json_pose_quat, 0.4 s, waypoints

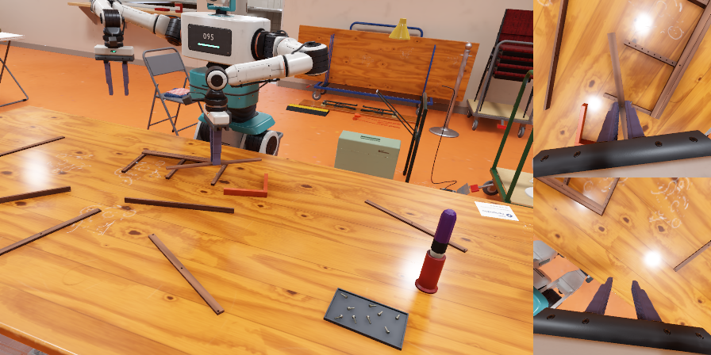R 374 -250 177, -1 0 -100, 64 -76 0, 44. L 457 268 67, 0 0 -100, -62 -78 0, 15. Base. Camera 1370 943 570, -79 -42 -44, -50 86 7
{"right": {"position": [0.374, -0.250, 0.177], "rotation": [0.000, -0.939, -0.343, 0.003], "gripper": 0.044}, "left": {"position": [0.457, 0.268, 0.067], "rotation": [0.002, -0.944, 0.330, 0.001], "gripper": 0.015}, "base": [0.000, 0.000, 0.000]}

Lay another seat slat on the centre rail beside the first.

{"right": {"position": [0.375, -0.250, 0.178], "rotation": [0.000, -0.939, -0.343, 0.002]}, "left": {"position": [0.443, 0.141, 0.068], "rotation": [0.000, -0.852, 0.524, -0.002], "gripper": 0.000}}
